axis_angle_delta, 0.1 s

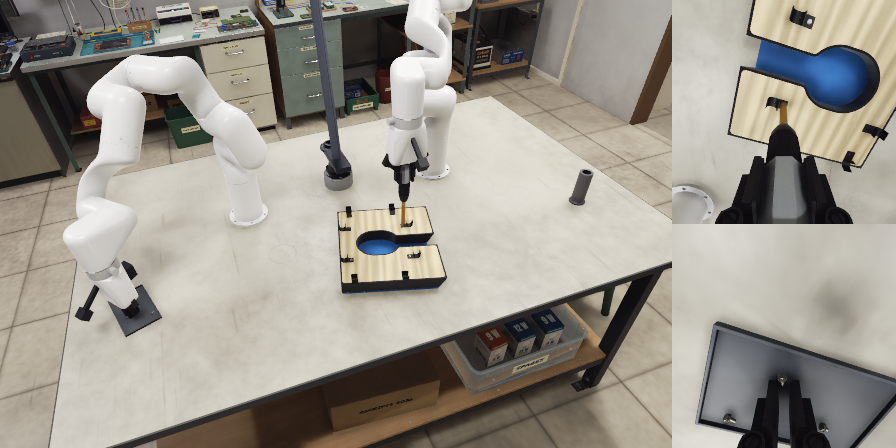R 360 -693 31, -4 5 -100, -78 -63 0, 8. L 338 86 225, 0 0 -100, 0 -100 0, 29. Camera 1276 -384 923, -74 21 -64, 32 95 -6

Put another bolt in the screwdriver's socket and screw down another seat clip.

right position: 0.0 0.0 -0.2; gripper: 0.9
left position: -0.1 0.1 -0.4; rotation: -0.53 0.85 -0.05 0.4; gripper: 0.1
